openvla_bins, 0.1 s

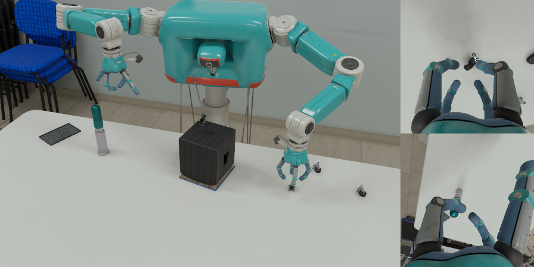R -294 -158 1403, 1 84 54, -58 45 -68, 11, tips 0 -12 111, 97 0 108, 0 13 111, -96 0 108. L 317 149 1357, 1 84 54, 14 -54 83, 44, tips 0 29 123, 28 0 123, 0 -29 123, -28 0 123. Base. Camera 1693, -1 -84 -55

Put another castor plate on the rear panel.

128 128 128 128 128 128 23 128 128 128 128 128 128 128 128 128 128 128 128 128 130 129 128 131 130 90 128 128 128 128 128 128 128 128 128 128 128 128 128 128 128
